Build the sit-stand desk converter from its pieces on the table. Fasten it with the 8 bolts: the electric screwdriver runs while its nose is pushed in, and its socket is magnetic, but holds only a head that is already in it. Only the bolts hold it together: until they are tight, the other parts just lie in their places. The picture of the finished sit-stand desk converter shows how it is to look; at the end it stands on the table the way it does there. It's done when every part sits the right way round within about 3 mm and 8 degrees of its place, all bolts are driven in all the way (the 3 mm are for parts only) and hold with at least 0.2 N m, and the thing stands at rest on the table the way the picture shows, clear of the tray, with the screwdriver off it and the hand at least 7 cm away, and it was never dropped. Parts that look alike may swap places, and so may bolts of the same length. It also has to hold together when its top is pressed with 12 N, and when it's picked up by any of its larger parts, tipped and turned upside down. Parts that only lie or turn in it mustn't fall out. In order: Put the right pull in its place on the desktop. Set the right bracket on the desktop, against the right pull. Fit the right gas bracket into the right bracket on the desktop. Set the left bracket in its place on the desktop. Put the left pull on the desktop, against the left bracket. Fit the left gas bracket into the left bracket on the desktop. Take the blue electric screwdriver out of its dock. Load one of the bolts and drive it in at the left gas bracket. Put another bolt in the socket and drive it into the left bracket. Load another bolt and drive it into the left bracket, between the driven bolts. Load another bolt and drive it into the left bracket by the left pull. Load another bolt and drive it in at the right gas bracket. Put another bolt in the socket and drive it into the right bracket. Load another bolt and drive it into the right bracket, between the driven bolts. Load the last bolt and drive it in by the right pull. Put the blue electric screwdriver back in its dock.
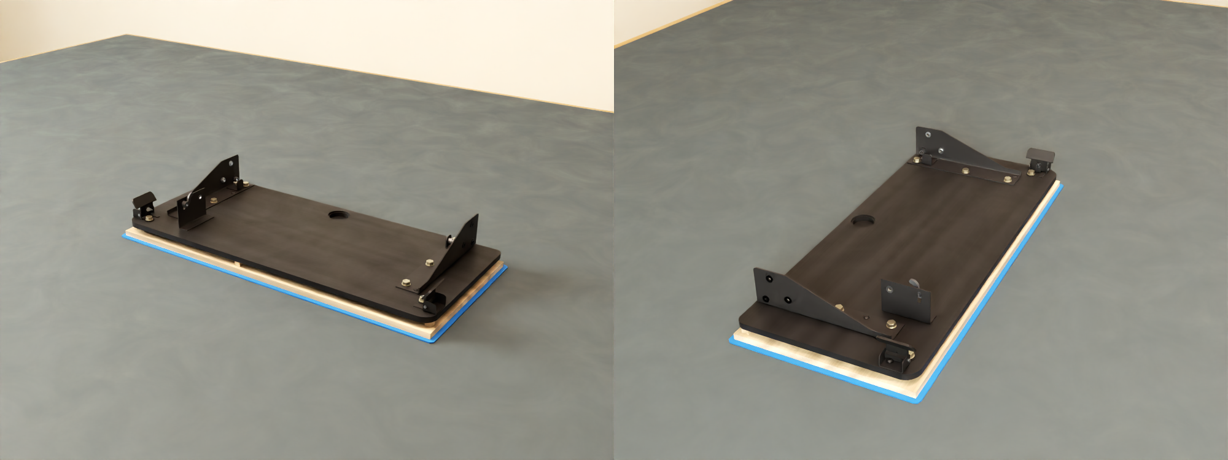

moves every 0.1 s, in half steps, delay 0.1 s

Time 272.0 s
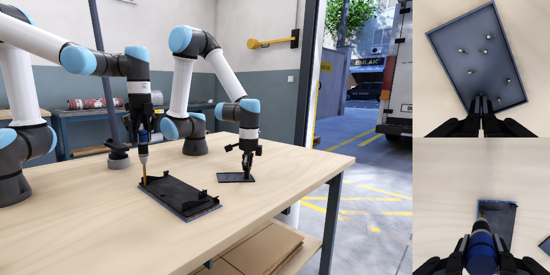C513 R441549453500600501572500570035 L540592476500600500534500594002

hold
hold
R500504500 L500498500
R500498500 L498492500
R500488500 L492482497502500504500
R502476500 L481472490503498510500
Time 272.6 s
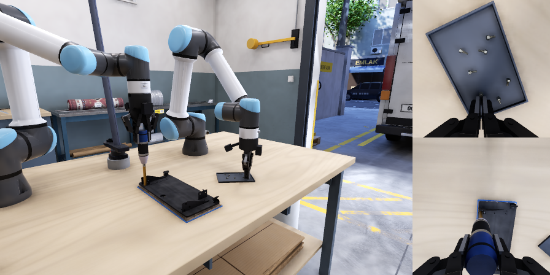C513 R441548453500600501572500570035 L539591476500600500534500594002

R504460500502498500500 L468464482506496521500
R512448497500494500500 L451460474508496533500
R525440495500488500500 L431458468511494544500
R539434493500482500500 L416458460514494552500
R553432492500476500500 L410458457513492558500
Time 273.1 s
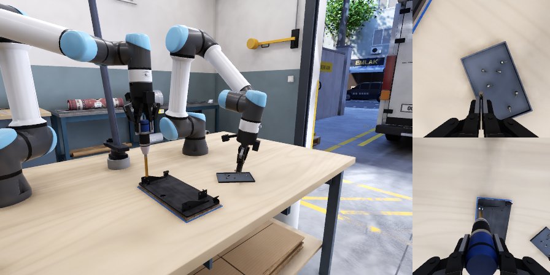C513 R444538452500600501568499573035 L528582470478597505531502595002

R563430491500472500500 L411458455515492560500
R567428492500468500500 L411458455515492560500
R572428490500466500500 L409458455515492562500
R574430489500466500500 L409458455513490562500
R572432486500466500500 L413458453513490560500
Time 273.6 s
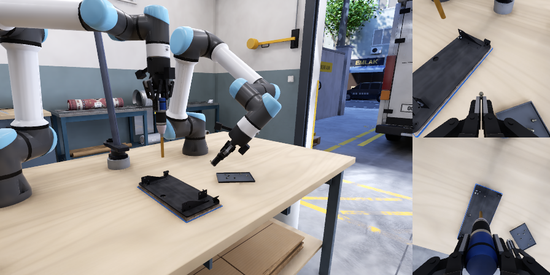C513 R461518450500600501545500589035 L504571459432572514523503597002

R568434488500468498500 L417456454513492558500
R560446489500472498500 L428460459512494552500
R550464490500478500500 L441470469509494541500
R537480492500484500500 L458482479507494529500
R523492497500490500500 L477490487504496517500
